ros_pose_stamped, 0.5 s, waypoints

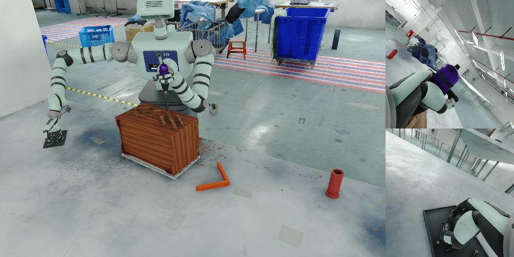R 538 -466 6, 16 30 -94, 88 -48 0, 4, tips 15 28 90, 15 51 92, 5 37 62. L 632 100 366, 87 -49 7, -49 -87 1, 0, tips 11 -37 96, 17 -27 97, 5 -37 69. Base. Camera 1683 390 750, -86 -13 -49, -13 99 -4
right_pose: {position: {x: 0.5381, y: -0.4664, z: 0.0064}, orientation: {x: -0.848, y: -0.501, z: -0.149, w: 0.091}}
right_gripper: {position: 0.0038}
right_thumb: {thumb_x: 0.0148, thumb_y: 0.0277, thumb_z: 0.0904}
right_index: {index_x: 0.0149, index_y: 0.0513, index_z: 0.0919}
right_middle: {middle_x: 0.0055, middle_y: 0.0368, middle_z: 0.0621}
left_pose: {position: {x: 0.6321, y: 0.1001, z: 0.3656}, orientation: {x: 0.662, y: -0.170, z: 0.705, w: 0.190}}
left_gripper: {position: 0.0000}
left_thumb: {thumb_x: 0.0109, thumb_y: -0.0365, thumb_z: 0.0961}
left_index: {index_x: 0.0170, index_y: -0.0270, index_z: 0.0974}
left_middle: {middle_x: 0.0048, middle_y: -0.0370, middle_z: 0.0689}
base: {forward: 0.0000, left: 0.0000, turn_left: 0.000}

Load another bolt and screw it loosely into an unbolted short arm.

right_pose: {position: {x: 0.5381, y: -0.4659, z: -0.0039}, orientation: {x: -0.845, y: -0.505, z: -0.150, w: 0.091}}
right_gripper: {position: 0.0040}
right_thumb: {thumb_x: 0.0148, thumb_y: 0.0272, thumb_z: 0.0909}
right_index: {index_x: 0.0154, index_y: 0.0511, index_z: 0.0921}
right_middle: {middle_x: 0.0054, middle_y: 0.0368, middle_z: 0.0622}
left_pose: {position: {x: 0.6316, y: 0.0998, z: 0.3657}, orientation: {x: 0.663, y: -0.170, z: 0.704, w: 0.190}}
left_thumb: {thumb_x: 0.0258, thumb_y: -0.0521, thumb_z: 0.0904}
left_index: {index_x: 0.0210, index_y: -0.0092, index_z: 0.0836}
left_middle: {middle_x: 0.0051, middle_y: -0.0363, middle_z: 0.0620}
base: {forward: -0.0002, left: -0.0009, turn_left: 0.001}
